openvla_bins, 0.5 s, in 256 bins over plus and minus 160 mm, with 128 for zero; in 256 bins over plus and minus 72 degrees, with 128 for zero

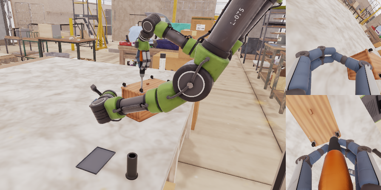R -5 -155 1108, -4 93 36, 51 33 -79, 19, tips 0 -18 144, 12 20 147, -12 17 146. L -209 31 956, -50 10 86, 61 -66 43, 0, tips 0 4 129, 12 -3 130, -12 -5 131. Base. Camera 565, 4 -93 -35

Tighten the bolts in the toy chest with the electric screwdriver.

129 131 125 128 128 128 9 128 128 128 128 128 128 128 128 128 128 128 128 128 128 128 0 128 128 128 128 128 128 128 128 128 128 128 128
